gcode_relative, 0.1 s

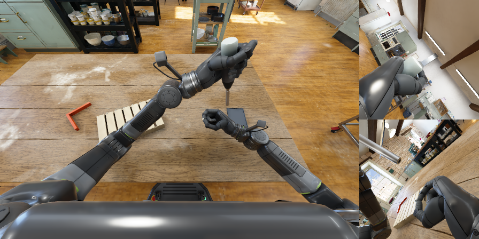R 366 -92 902, -13 99 0, 99 13 2, 0, tips 18 41 106, 19 53 107, 7 45 62, -10 43 56, -22 42 51. L 349 -168 1182, -48 -79 37, -88 42 -23, 0, tips 35 -63 103, 20 -37 69, 5 -35 69, -9 -31 64, -22 -30 62. Base. Head 0 53. Camera 102 -2 1326, 53 0 -85, 0 -100 0

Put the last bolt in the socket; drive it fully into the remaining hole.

T1 G91 G1 X0.7 Y-19.3 Z3.5 A2.6 B0.7 C1.7 S0.5
